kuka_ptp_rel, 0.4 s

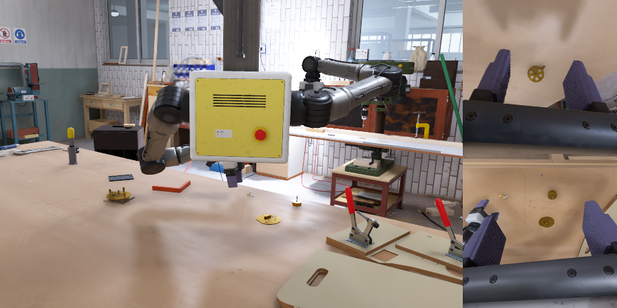R joints 110 53 -93 108 110 -99 77, 468 -262 381, -8 3 -100, -34 -94 0, 93. L joints 43 27 -68 118 55 -95 -25, 372 44 61, -4 -17 -99, 98 -22 0, 64. Torso joints 318. Base. Camera -1278 -87 557, 97 9 -22, 9 -100 1

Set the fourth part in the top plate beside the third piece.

R: PTP_REL {A1 0.04, A2 0.06, A3 0.00, A4 -0.11, A5 -0.04, A6 -0.11, A7 -0.16}
L: PTP_REL {A1 0.28, A2 -1.00, A3 -0.38, A4 -0.91, A5 -0.27, A6 -0.07, A7 -0.25}
